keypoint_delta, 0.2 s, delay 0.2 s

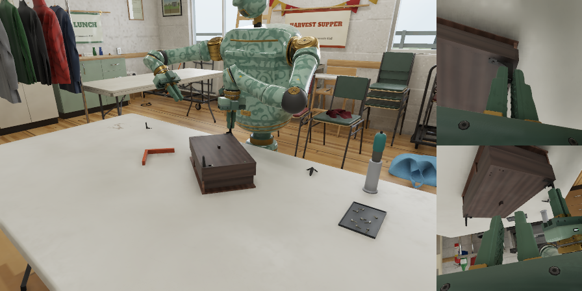R -173 264 1241, 54 71 -46, 64 1 77, 15. L 49 377 1199, -5 100 -2, 96 5 27, 6. Base. Camera 515, 0 36 93, 100 1 0

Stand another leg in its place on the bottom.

R500500500 L500504500494500499506500502 B500500500
